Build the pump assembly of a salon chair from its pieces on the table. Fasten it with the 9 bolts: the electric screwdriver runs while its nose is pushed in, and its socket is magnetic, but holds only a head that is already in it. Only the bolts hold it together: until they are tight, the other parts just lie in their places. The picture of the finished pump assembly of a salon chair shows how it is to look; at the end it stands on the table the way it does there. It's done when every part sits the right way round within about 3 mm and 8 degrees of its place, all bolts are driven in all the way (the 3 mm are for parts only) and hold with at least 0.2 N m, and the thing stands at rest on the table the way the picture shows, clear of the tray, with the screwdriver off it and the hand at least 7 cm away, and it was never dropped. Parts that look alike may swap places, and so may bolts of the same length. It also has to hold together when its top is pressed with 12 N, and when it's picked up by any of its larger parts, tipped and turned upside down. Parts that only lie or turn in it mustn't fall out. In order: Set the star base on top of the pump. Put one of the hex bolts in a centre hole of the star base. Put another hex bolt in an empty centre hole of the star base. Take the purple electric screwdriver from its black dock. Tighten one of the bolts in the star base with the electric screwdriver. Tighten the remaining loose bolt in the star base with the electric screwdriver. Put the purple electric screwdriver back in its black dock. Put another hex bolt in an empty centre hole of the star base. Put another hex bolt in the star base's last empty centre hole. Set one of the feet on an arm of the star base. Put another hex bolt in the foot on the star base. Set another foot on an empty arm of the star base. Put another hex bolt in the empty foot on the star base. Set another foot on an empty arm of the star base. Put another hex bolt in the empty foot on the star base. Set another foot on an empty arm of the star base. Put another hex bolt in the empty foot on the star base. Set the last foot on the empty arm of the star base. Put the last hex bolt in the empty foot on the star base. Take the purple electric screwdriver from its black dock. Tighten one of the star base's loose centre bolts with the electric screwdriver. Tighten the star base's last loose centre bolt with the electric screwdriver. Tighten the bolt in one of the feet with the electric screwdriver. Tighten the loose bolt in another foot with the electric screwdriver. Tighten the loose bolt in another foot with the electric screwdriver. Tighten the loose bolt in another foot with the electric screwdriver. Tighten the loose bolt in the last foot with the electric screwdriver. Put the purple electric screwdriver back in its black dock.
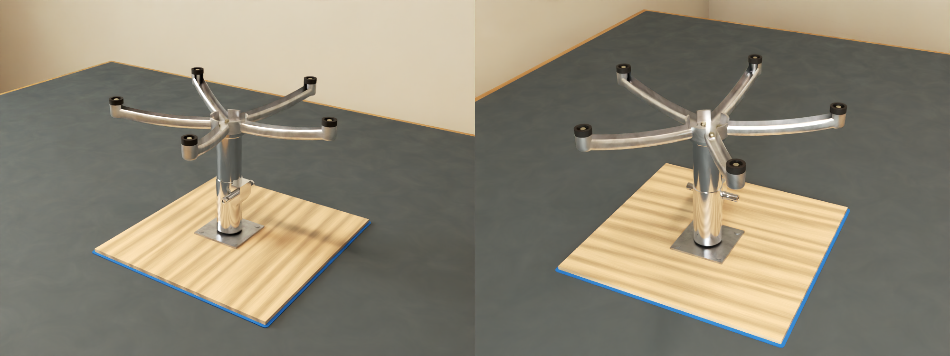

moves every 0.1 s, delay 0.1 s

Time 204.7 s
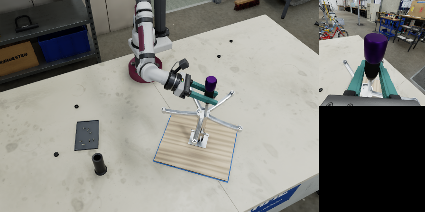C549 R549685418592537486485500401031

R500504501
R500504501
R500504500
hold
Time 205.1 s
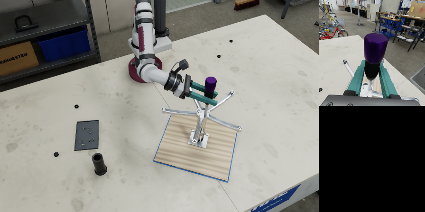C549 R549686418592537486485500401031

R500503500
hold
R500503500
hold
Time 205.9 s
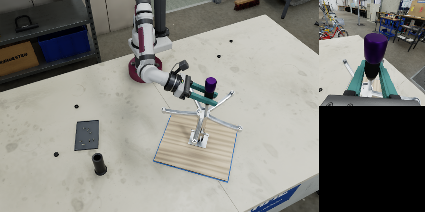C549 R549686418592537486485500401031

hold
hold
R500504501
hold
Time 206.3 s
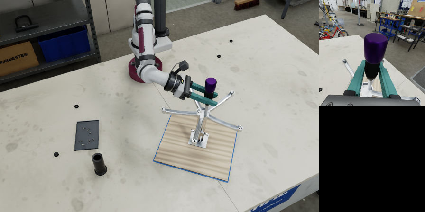C549 R549687418592537486485500401031

hold
hold
hold
R500504500
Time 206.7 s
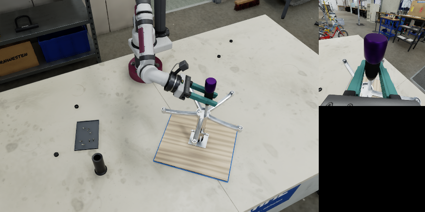C549 R549687418592537486485500401031

R499504500
hold
R499504501
hold
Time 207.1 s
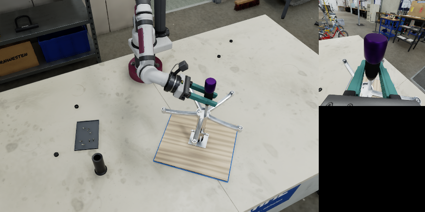C549 R548687418592537486485500401031

hold
R500504500
hold
R500504500
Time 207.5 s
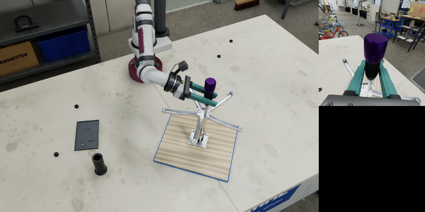C549 R549687418592537486485500401031

hold
hold
hold
hold
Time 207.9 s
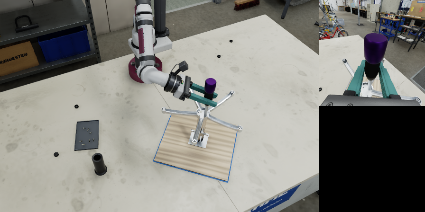C549 R549687418592537486485500401031

hold
hold
hold
hold
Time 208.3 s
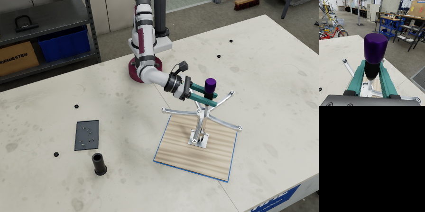C549 R549687418592537486485500401031

hold
hold
hold
hold
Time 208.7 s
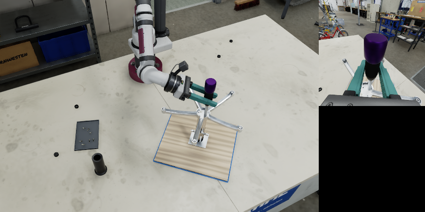C549 R549687418592537486485500401031

hold
hold
hold
hold
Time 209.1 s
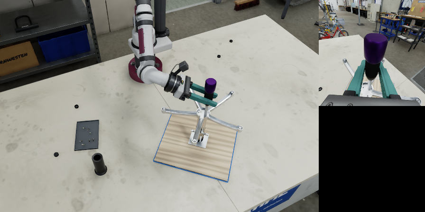C549 R549687418592537487486500401030

R500503500
hold
hold
hold
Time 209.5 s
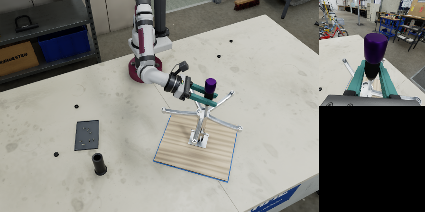C549 R549687418592537486485500401031

hold
hold
hold
hold
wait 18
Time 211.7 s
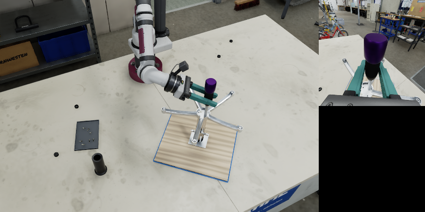C549 R549687418592537486485500401031

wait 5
R500502500
R500500500
R499497500
R499494500
R497491498500501500500
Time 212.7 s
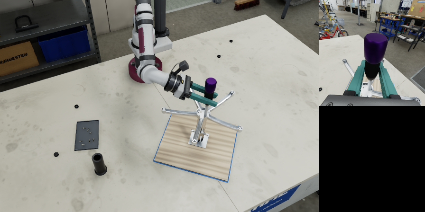C549 R549687418592537486485500401031

R492489494500502500500
R484491486500504500500
R476496479499506500500
R468502474499507500500
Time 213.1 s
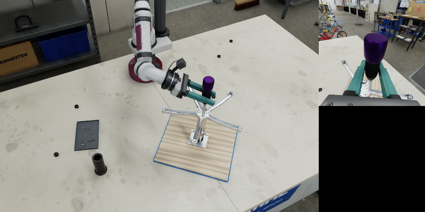C549 R545683415591538484482501402031

R463507472500509500500
R459509472500510500500
R457508472499510500500
R455507474499509501500
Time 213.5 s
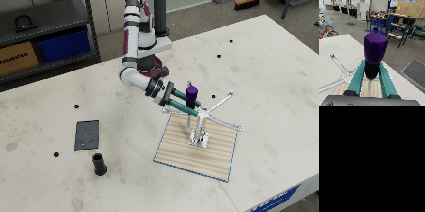C549 R530685403589537473471500404031

R454508476500510501500
R453508478500510500500
R452508480500509500500
R451510482500509501500
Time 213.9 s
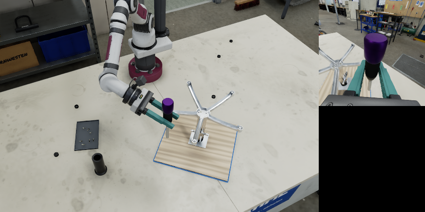C549 R510689393584537461458500409031

R451511484500510501500
R451510486500510500500
R450509488500509500500
R449509490500509501500
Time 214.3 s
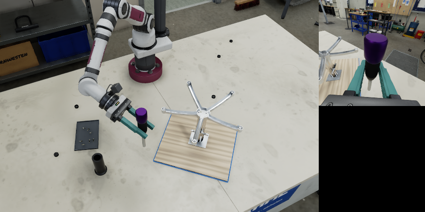C549 R490693386579537451447500415031

R449509491500509501500
R449509492499509500500
R449509495499509500500
R453511497500509500500
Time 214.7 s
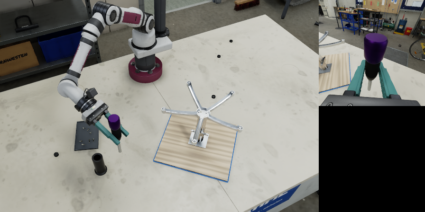C549 R468697383572537442437499422031

R460514499500507501500
R471518500500505501500
R481522500500504500500
R490526500
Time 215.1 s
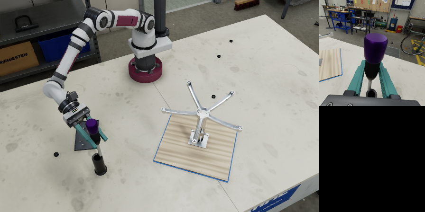C549 R451703382566537435430499428031

R497528500
R500529500
R500530500
R500527500
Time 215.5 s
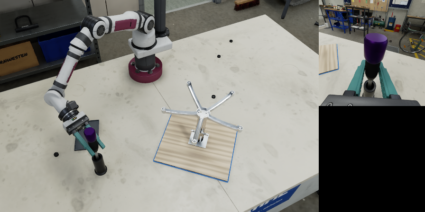C549 R449715382565537434429499430031

R500523500
R500519500
R500513500
R500507499
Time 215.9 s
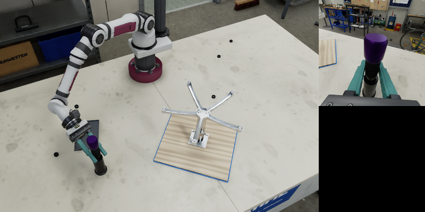C549 R449725382565537434429499430031

hold
R500501500
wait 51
R501500500500500500521
hold
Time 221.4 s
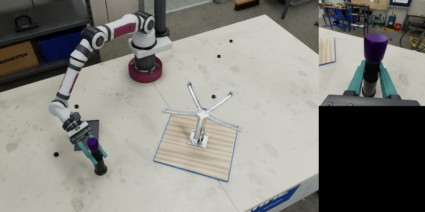C549 R449727382565537434429499430031

hold
hold
hold
hold
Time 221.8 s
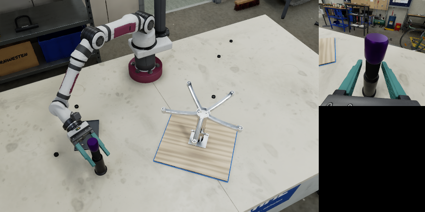C549 R449727382565537434429499430052

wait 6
R499500501
R497498503
R494496505
R490493510
R486490515
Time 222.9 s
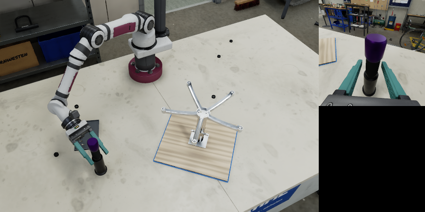C549 R447726384565537433429499430052

R482486518
R481485520500502500500
R482491523500507500500
R484498525500512500500
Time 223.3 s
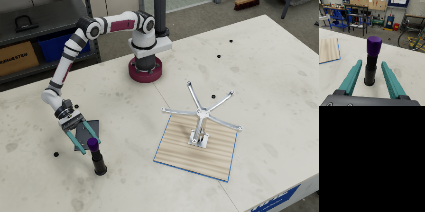C549 R439720392563537431426499432052

R486507527500519500500
R489514529500525500466
R490518532500530499500
R489521535500532499500
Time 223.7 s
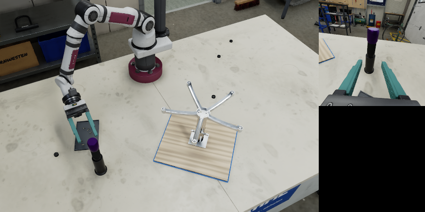C549 R434724404539536415409499458049

R489522536501533500500
R490522535501533500500
R491523535501533500500
R490525536501533500500
